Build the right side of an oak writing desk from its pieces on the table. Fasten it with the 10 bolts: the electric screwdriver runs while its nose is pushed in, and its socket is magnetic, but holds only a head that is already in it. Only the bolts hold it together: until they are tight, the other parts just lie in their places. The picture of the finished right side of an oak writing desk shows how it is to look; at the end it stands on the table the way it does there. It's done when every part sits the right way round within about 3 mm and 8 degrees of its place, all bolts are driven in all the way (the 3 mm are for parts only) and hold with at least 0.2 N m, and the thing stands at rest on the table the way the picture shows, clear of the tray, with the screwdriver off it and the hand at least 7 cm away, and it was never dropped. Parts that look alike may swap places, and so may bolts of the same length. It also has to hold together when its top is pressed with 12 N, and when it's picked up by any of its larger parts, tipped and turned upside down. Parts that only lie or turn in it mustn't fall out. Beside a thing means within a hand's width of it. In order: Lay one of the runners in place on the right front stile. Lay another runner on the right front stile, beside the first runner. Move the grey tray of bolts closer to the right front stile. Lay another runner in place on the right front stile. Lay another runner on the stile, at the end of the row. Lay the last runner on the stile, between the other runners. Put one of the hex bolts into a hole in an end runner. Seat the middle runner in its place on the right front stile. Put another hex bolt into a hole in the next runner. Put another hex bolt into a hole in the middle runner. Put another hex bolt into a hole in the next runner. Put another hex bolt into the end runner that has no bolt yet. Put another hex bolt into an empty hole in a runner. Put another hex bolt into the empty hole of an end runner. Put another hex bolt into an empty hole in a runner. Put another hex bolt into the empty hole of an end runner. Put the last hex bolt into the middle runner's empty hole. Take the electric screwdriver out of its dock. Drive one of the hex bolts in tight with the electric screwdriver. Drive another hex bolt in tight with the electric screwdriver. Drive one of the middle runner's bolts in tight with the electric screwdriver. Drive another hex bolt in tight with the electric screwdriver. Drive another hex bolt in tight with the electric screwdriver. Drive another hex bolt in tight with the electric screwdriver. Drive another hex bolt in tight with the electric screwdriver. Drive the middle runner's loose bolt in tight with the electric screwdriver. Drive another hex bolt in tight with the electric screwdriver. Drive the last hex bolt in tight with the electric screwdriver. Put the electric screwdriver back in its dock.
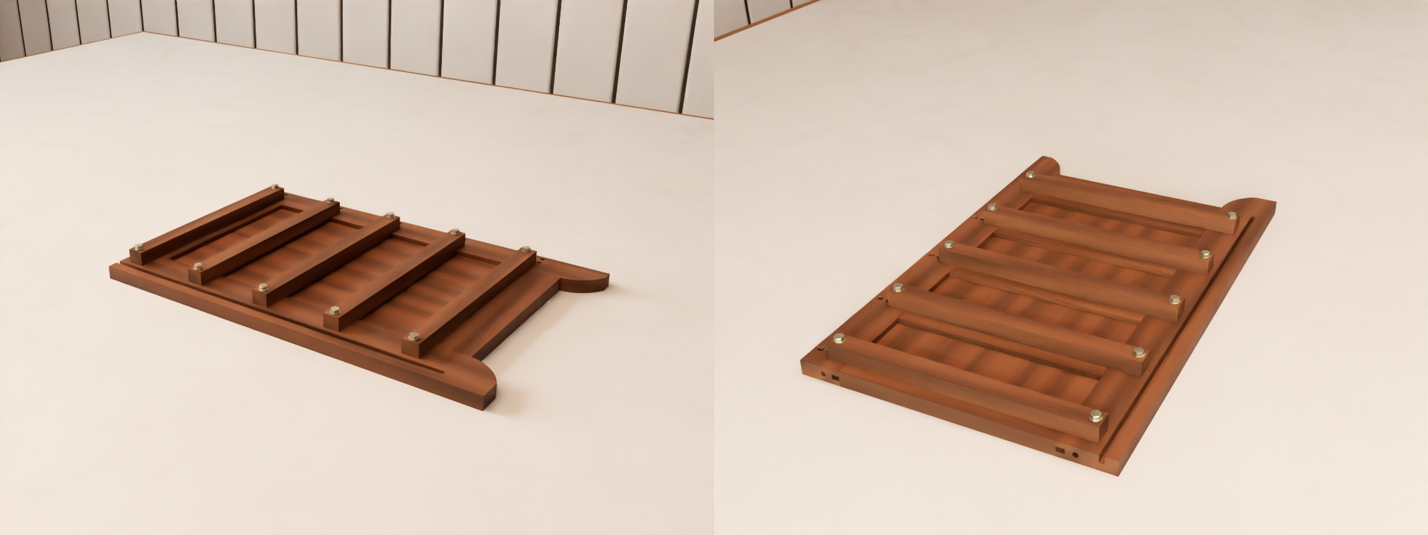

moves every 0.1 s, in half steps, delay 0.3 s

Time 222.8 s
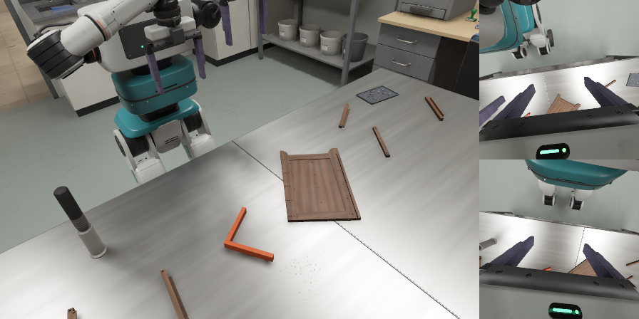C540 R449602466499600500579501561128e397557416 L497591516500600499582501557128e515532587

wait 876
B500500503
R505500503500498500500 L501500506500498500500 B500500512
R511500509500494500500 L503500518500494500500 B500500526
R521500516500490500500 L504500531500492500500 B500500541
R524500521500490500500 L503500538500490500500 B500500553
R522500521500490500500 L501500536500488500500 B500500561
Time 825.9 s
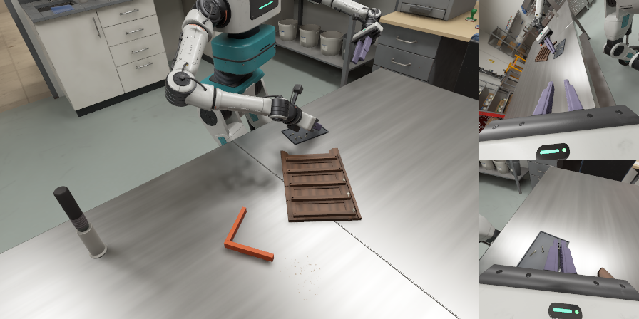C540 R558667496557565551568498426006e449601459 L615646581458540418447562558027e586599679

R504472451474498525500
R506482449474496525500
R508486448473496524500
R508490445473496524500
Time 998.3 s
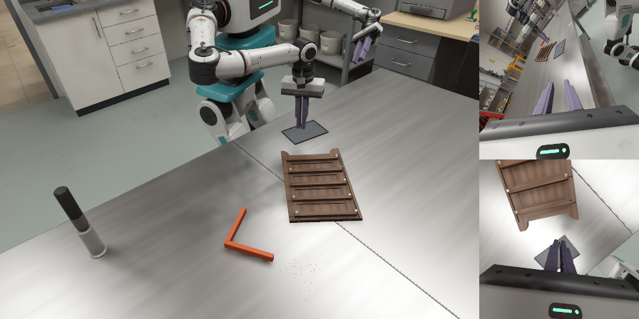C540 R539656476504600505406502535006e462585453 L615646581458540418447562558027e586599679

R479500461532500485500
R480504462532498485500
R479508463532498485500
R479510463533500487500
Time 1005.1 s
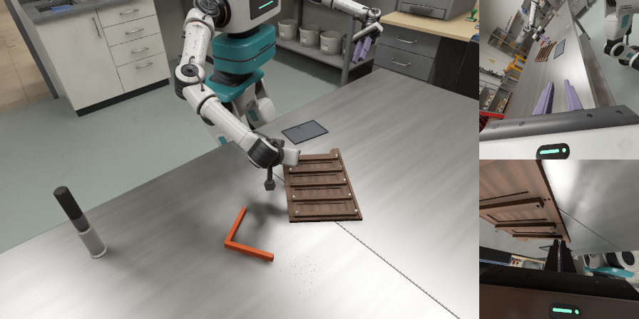C540 R526667451533564570407506537006e457597456 L615646581458540418447562558027e586599679

R502504499
hold
R500502500
hold
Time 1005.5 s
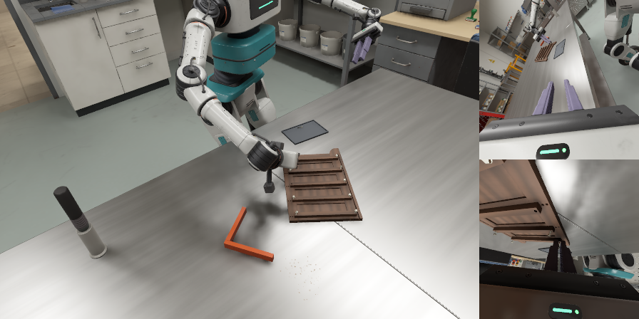C540 R525669451532564570407506537006e458599457 L615646581458540418447562558027e586599679

R498504501
R497504500
R499504498
R500504497
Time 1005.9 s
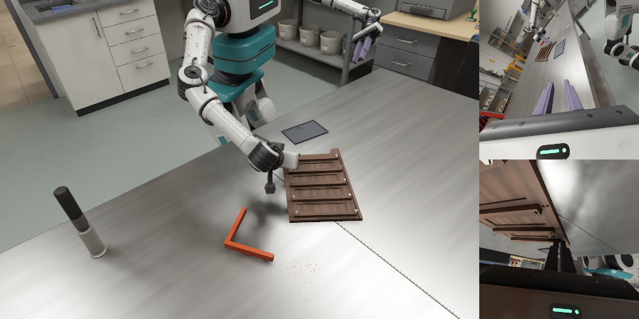C540 R526669451532564570407506536006e458599457 L615646581458540418447562558027e586599679

R502504499
R502504499
R501504502
hold
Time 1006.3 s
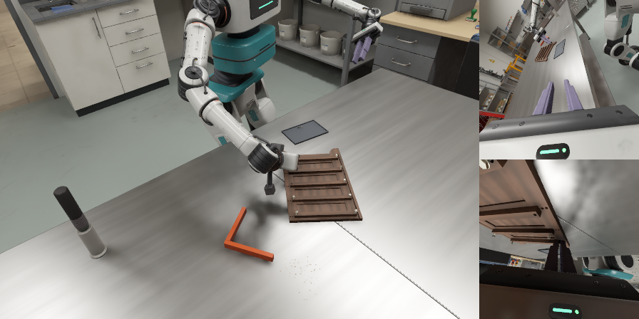C540 R525670451532564570407506537006e459599457 L615646581458540418447562558027e586599679

hold
hold
hold
Re497512505
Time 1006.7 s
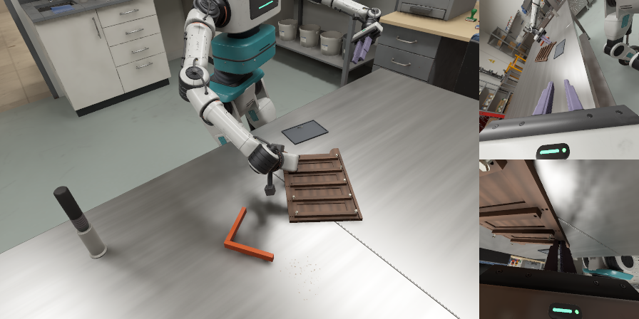C540 R526671451532563570407506537006e459600457 L615646581458540418447562558027e586599679

hold
hold
hold
hold
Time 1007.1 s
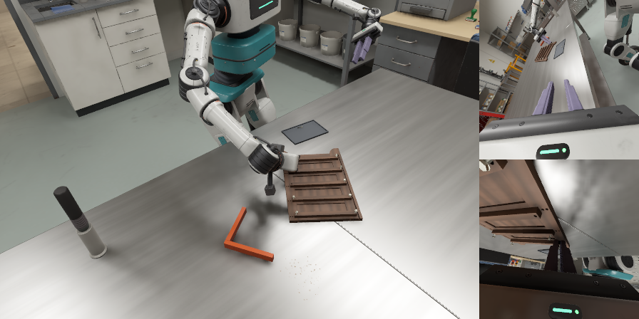C540 R526671451532564570407507537006e459601457 L615646581458540418447562558027e586599679

hold
hold
hold
hold
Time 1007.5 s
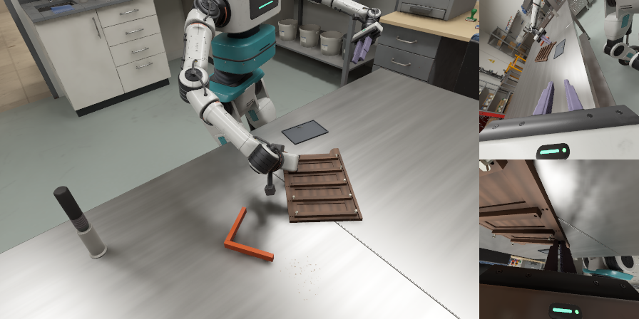C540 R526671451532564570407506537006e459601457 L615646581458540418447562558027e586599679

hold
hold
hold
hold
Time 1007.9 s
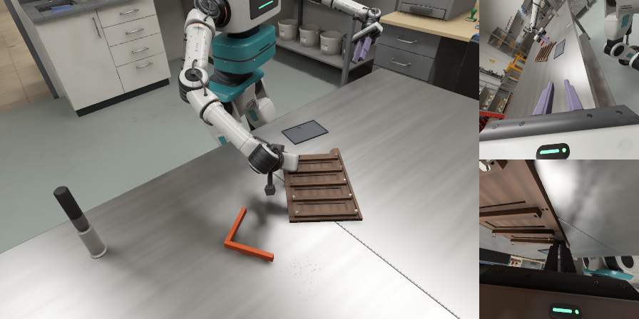C540 R526671451532564570407506537006e459601457 L615646581458540418447562558027e586599679

hold
hold
hold
hold
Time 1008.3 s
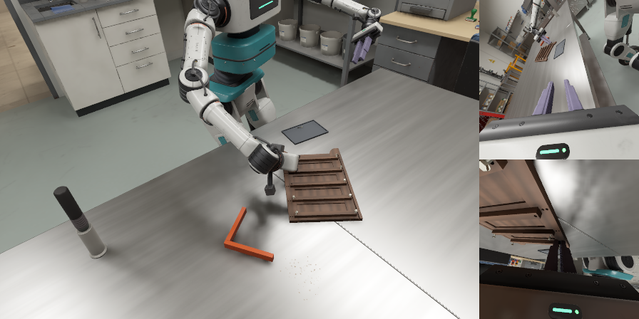C540 R526671451532564570407506537006e459601457 L615646581458540418447562558027e586599679

hold
hold
hold
hold
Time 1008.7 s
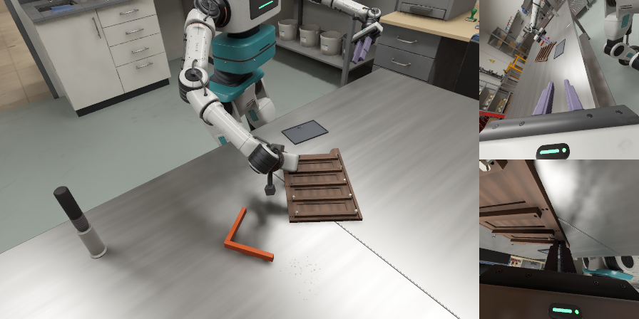C540 R526671451532564570407506537006e459601457 L615646581458540418447562558027e586599679

hold
hold
hold
hold
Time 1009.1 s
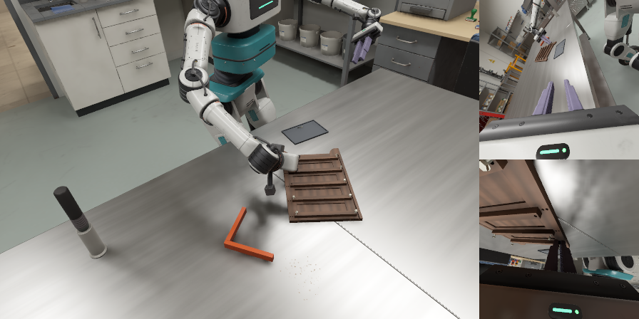C540 R526671451532564570407506537006e459601457 L615646581458540418447562558027e586599679

hold
hold
hold
hold
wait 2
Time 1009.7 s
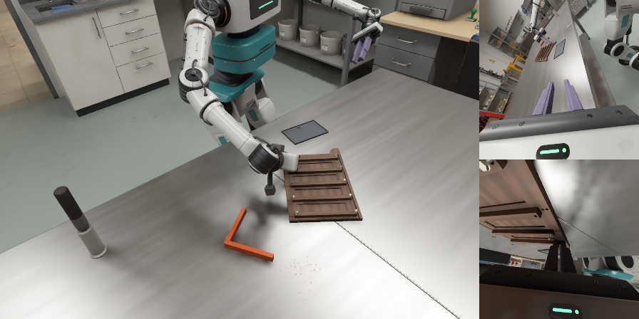C540 R526671451532564570407506537006e459601457 L615646581458540418447562558027e586599679

hold
hold
hold
hold
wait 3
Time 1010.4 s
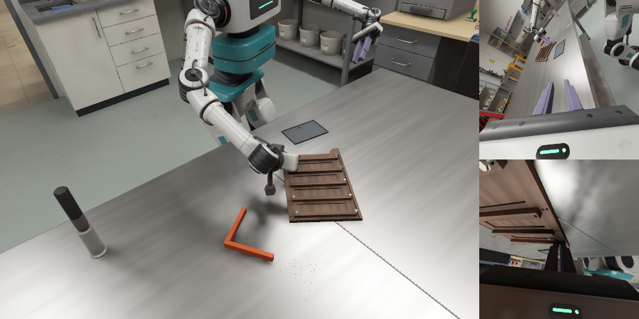C540 R526671451532564570407506537006e459601457 L615646581458540418447562558027e586599679

hold
hold
hold
hold
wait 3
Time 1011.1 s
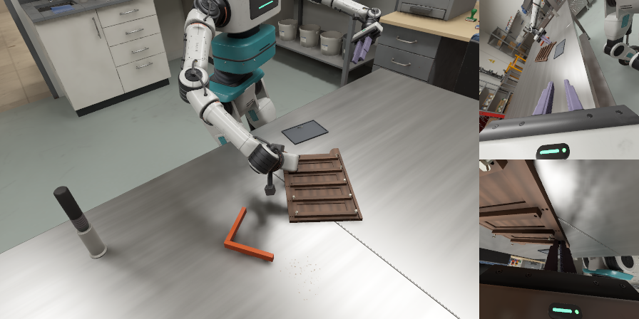C540 R526671451532564570407506537006e459601457 L615646581458540418447562558027e586599679

hold
hold
hold
hold
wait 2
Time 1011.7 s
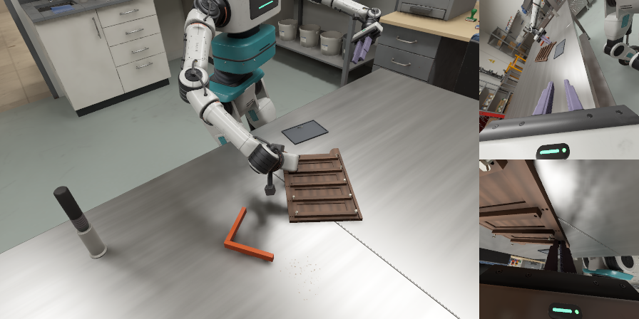C540 R526671451532564570407506537006e459601457 L615646581458540418447562558027e586599679

hold
hold
hold
hold
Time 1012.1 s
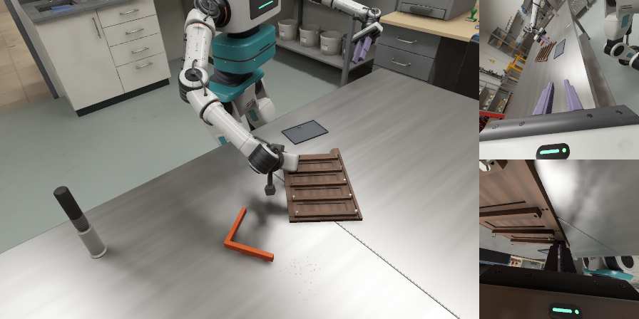C540 R526671451532564570407506537006e459601457 L615646581458540418447562558027e586599679

hold
hold
hold
hold
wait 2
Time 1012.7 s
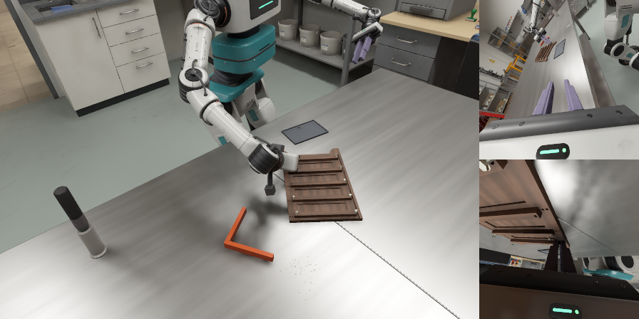C540 R526671451532564570407506537006e459601457 L615646581458540418447562558027e586599679

hold
hold
hold
hold
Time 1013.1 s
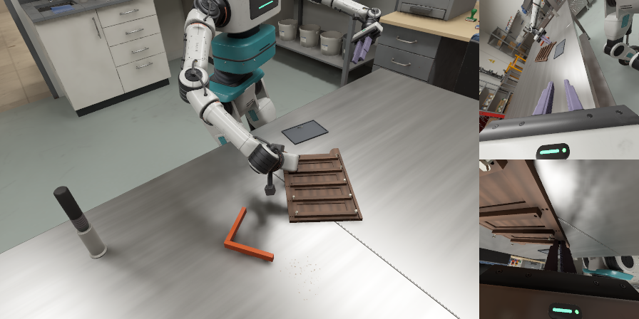C540 R526671451532564570407506537006e459601457 L615646581458540418447562558027e586599679

hold
hold
hold
hold
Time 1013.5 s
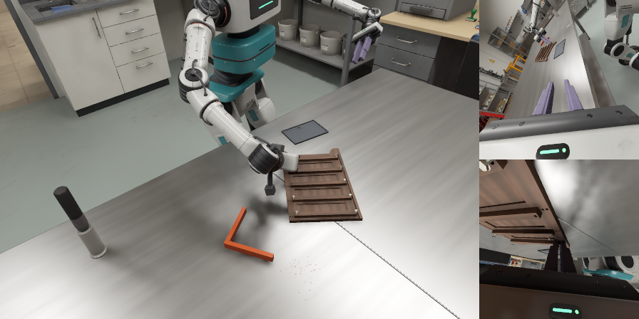C540 R526671451532564570407506537006e459601457 L615646581458540418447562558027e586599679

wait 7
R498504501500500500514
R498504501500500500508
hold
hold
hold
hold
hold
R498488501500498500500
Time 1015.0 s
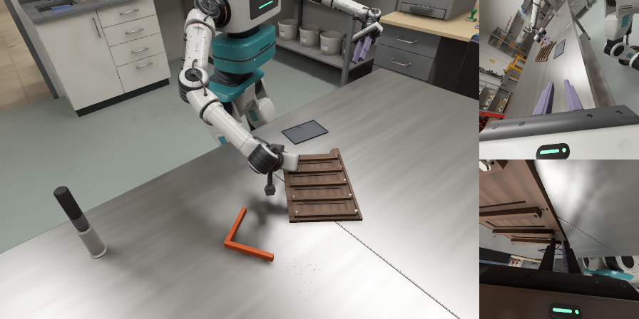C540 R526671451532563570407507537018e459601457 L615646582458540418447562558027e586599679

R497464500500494500500
R499438498498484501500
R499426498498472501500
R500422503497464500500
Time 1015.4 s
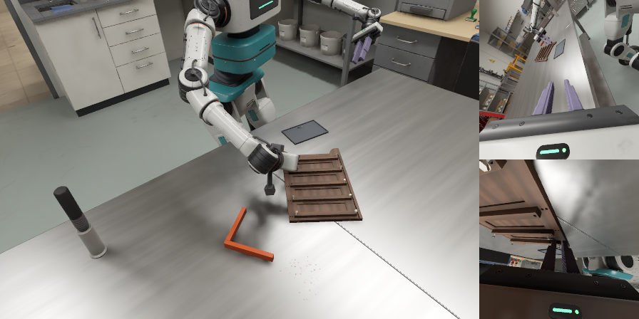C540 R525669451531563571407507536014e458600457 L615646581458540419447562558027e586599679

R499422506499462498500
R499422508500462500500
R503424513498462501500e546462494
R506426523497462500500e541442493
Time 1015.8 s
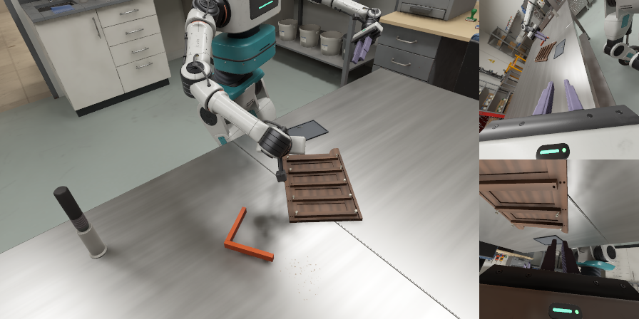C540 R525652451516565575401507514014e466593455 L615646581458540419447562558027e586599679

R509426534499464498500e538426496
R515434544500464500500e538424500 Le500498500
R517446550498464501500e538434503
R520454558498464501500e537452509 Le501504504
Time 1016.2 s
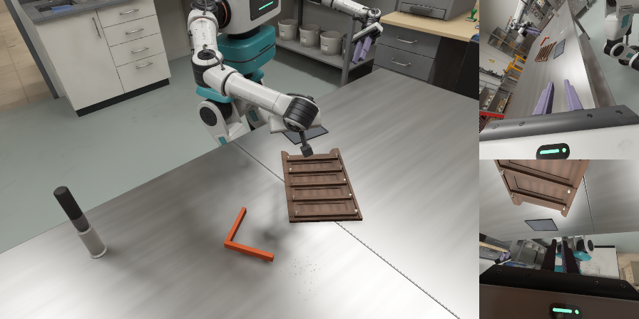C540 R526637454496566575401507489014e473586454 L615646581458540418447562558027e586599679

R525464567499464498500
R524480573498464501500e544482514
R525488574500464500500
R524504573500464500500
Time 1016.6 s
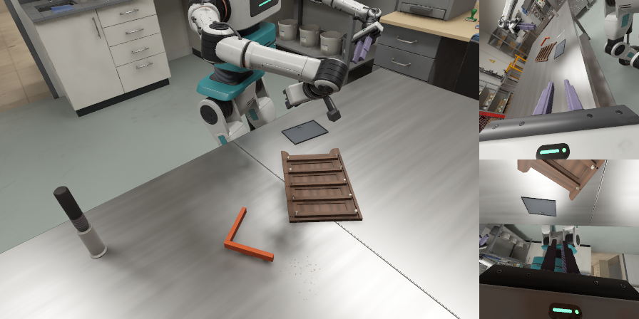C540 R531624467474567569409507459014e483570455 L615646581458540419447562558027e586599679

R526512569499464498500e562484527
R526522566499464498500
R524534563497464500500
R521548555497464500500
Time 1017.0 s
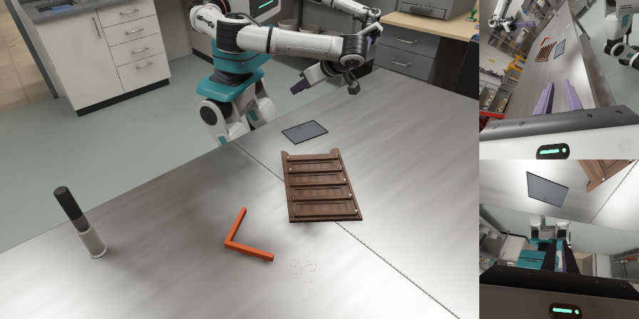C540 R536622482457568560422506437014e492568458 L615646581458540418447562558027e586598679

R519560546499464498500e562518540
R515568539499466498500e562512546
R510574533499466498500
R507578522499464498500
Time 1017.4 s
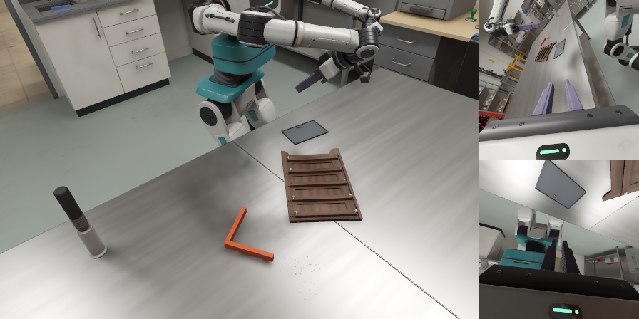C540 R542631497441569542446505416014e510570469 L615646581458540419447562558027e586598679

R503580510497464500500
R501578504496466498500
R500570500498468497500
R500562497499472498500
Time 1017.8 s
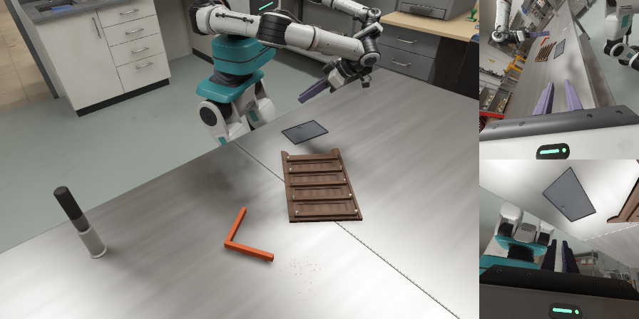C540 R544648504431569524471505404014e521577479 L615646581458540418447562558027e586599679

R502554499499476498500
R502546499499482498500
R500538500499490498500
R500530500499494498500
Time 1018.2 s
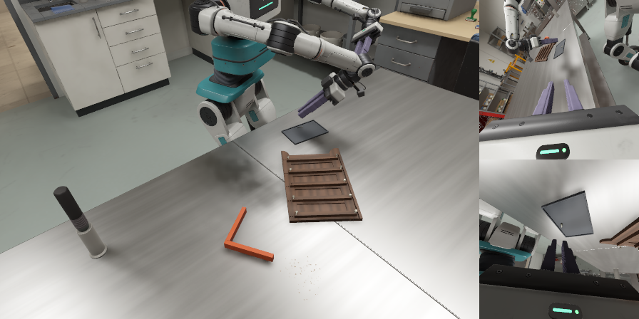C540 R544663504428569507494503400014e526585486 L615646581458540419447562558027e586599679

R500522500
R500512500
R500504500
hold
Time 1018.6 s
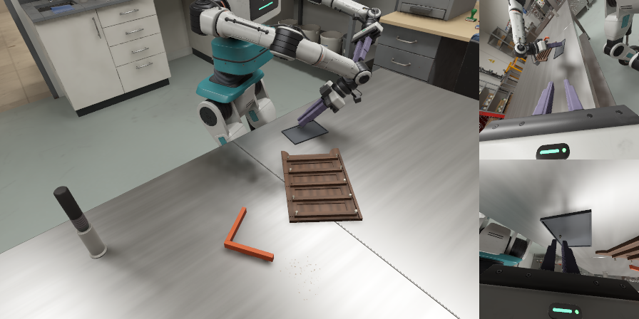C540 R544670504428570501502503400014e528588489 L615646581458540419447562558027e586599679

hold
hold
hold
hold
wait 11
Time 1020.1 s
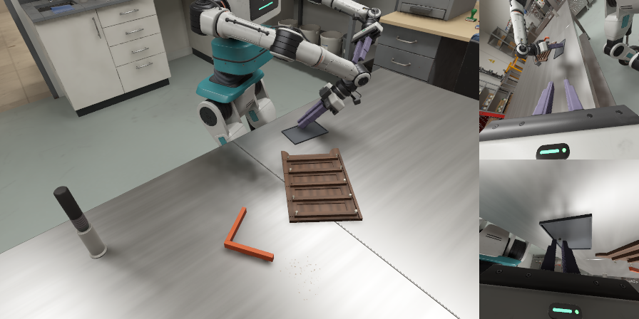C540 R544671504429570500502503400014e528589489 L615646581458540418447562558027e586599679

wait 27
R500500500500500500496
hold
hold
R502500499500500500506
hold
hold
R499500498
hold
R500500497
R499504498
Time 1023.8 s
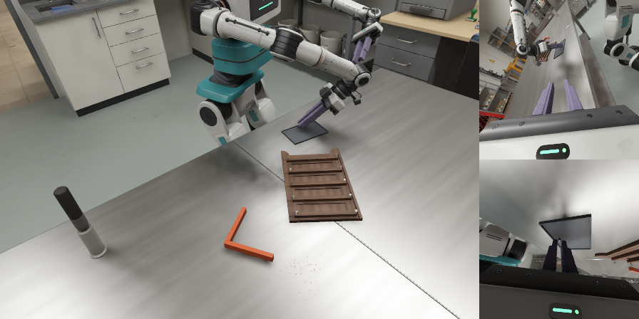C540 R544671504429570500502503400010e528589489 L615646581458540418447562558027e586599679

R500506500
hold
hold
R500500500500500500490
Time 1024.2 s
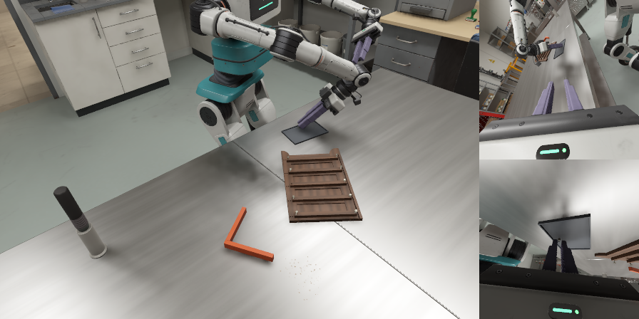C540 R544672504429570500502503400010e528590489 L615646581458540418447562558027e586599679

hold
hold
hold
hold
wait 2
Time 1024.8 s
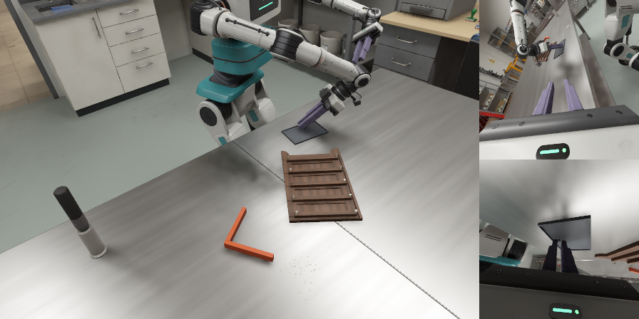C540 R544672504429570500502503400006e528590489 L615646581458540418447562558027e586599679

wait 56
R500498500
R500480500500500497500e496474488
R499456496501500492500
R494446477499502480500
R488446459499502470500
R484454441500502464500
